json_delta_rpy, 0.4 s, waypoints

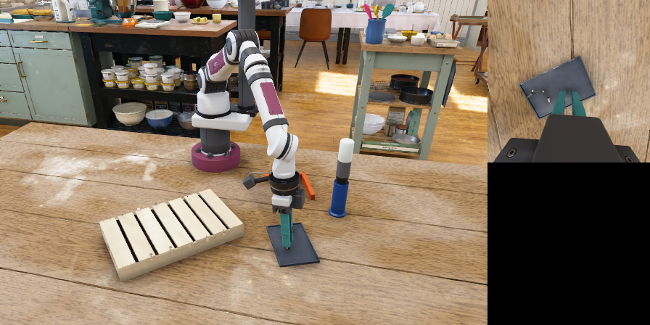R 406 302 794, 1 10 -99, 99 -13 0, 12. Camera 1113 360 1376, -86 -20 -47, -23 97 0

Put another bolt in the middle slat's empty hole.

{"arm": {"position": {"x": -0.2, "y": -4.2, "z": -5.6}, "rotation": {"roll": 2.0, "pitch": -0.1, "yaw": 0.0}}}
